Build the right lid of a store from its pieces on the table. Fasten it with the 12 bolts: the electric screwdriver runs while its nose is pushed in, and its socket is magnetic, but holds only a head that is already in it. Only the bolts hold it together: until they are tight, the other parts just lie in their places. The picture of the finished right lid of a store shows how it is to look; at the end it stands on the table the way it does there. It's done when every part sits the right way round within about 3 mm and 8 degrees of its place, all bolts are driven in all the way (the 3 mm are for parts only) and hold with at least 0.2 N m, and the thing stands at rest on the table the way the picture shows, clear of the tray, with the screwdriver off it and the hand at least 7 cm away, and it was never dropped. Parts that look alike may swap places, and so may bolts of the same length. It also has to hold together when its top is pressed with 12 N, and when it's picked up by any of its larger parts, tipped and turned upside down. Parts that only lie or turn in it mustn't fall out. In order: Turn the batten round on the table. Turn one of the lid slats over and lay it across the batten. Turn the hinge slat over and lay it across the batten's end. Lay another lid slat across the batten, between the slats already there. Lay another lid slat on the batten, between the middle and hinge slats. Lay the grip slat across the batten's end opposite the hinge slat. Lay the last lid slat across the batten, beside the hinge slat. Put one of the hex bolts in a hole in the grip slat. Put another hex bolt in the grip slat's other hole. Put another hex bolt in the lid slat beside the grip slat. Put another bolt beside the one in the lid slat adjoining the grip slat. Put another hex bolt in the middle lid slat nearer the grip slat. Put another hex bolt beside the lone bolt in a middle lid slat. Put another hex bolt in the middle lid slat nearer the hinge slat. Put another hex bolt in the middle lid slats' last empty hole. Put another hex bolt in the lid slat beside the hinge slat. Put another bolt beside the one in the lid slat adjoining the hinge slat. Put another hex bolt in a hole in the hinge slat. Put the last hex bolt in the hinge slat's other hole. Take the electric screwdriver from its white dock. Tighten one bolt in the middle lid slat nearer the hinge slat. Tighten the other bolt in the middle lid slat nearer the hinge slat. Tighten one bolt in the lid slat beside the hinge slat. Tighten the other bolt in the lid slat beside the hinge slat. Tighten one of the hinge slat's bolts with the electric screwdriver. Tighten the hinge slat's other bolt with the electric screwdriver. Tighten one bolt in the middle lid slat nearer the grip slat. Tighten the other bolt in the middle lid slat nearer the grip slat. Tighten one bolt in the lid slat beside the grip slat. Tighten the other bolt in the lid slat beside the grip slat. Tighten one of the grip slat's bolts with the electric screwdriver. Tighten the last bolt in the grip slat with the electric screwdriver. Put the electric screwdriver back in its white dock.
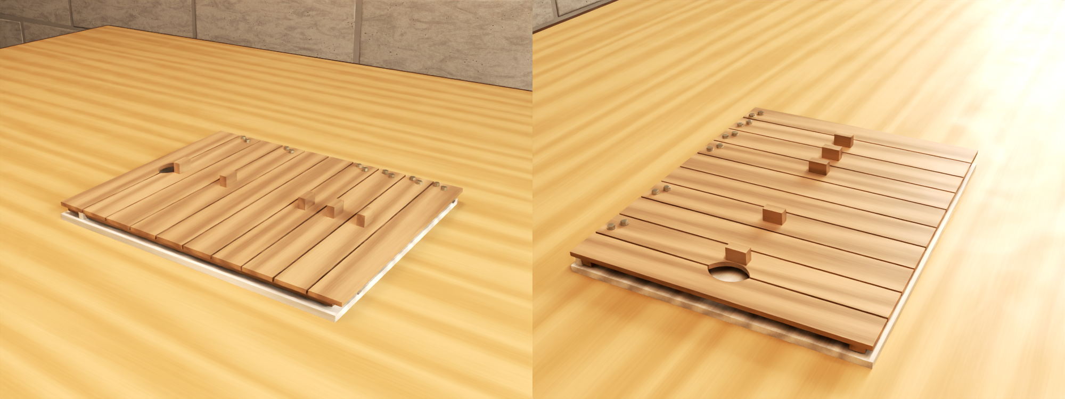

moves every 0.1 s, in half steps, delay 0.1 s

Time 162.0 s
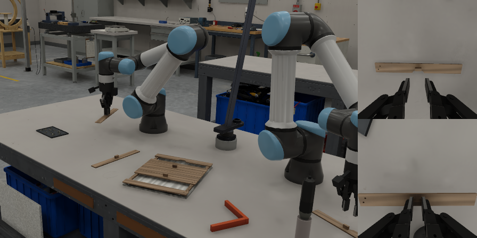C517 R415650769500600502519498598016 L640656540501600499449501586032

R545494406496478499500
R544494408498478499500
R544494410499476498500
R544496410499476498500
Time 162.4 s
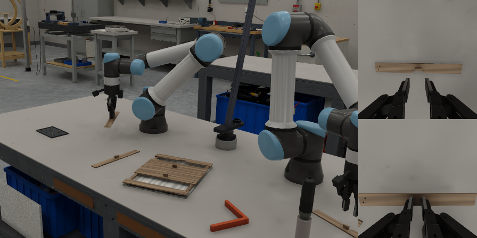C517 R425649749499600501502499600016 L640656540501600499449501586032

R545496406498476499500
R545496404498476499500
R546498402498476499500
R545500404496476499500
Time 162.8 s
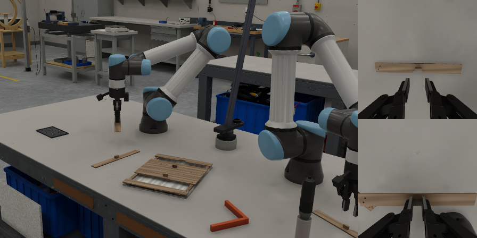C517 R435647727499600502482498598016 L640656540501600499449501586032

R545500404496476499500
R545500404498476499500
R548500403498476499500
R548500403496476499500
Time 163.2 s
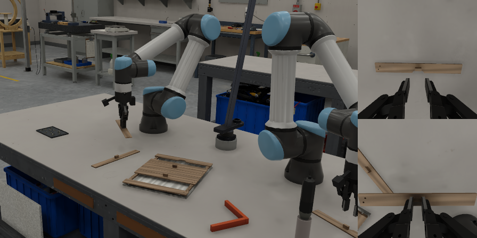C517 R444647709499600502467498594016 L640656540501600499449501586032

R548502403497476497500
R548502401499476498500
R548502401498476499500
R548502403496476499500
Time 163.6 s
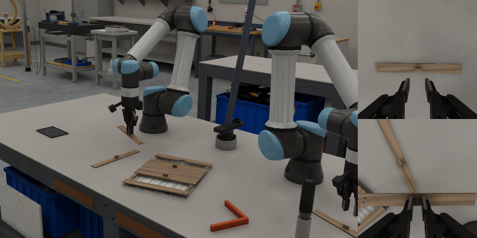C517 R454647688499600501451498587016 L640655540501600499449501586032

R547504405497476497500
R545504406499476498500
R543504406498478499500
R543504406496478499500
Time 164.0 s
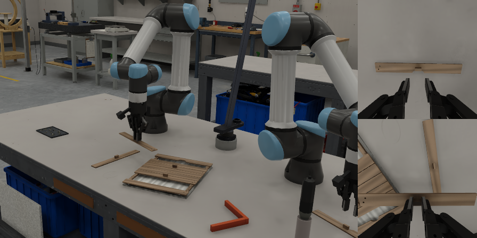C517 R464647668499600501436498577016 L640655540501600499449501586032

R546506409497476497500
R546506409499476498500
R545508406498478499500
R545510404498478499500
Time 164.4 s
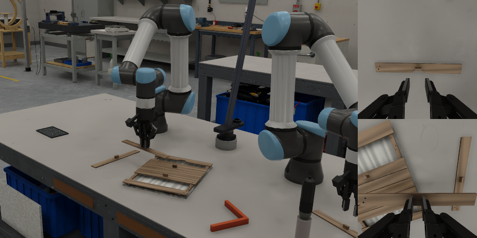C517 R473648648499600501424499565016 L640655540501600499449501586032

R544510408498476499500
R544510408498476499500
R544510408498478499500
R543514414499480498500
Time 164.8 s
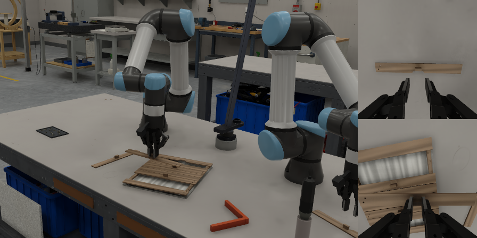C517 R484650626498600501413498549016 L640656540501600499449501586032

R537520427499482498500
R526526449498486499500
R514532471498492499500
R507530487
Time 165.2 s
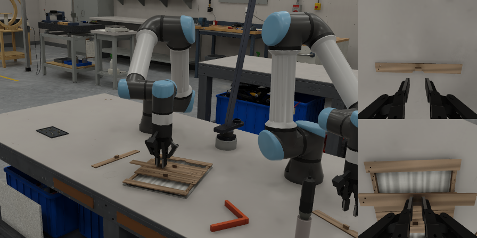C517 R490653613499600501408499539016 L640656540501600499449501586032

R503524495
R501516498
hold
hold
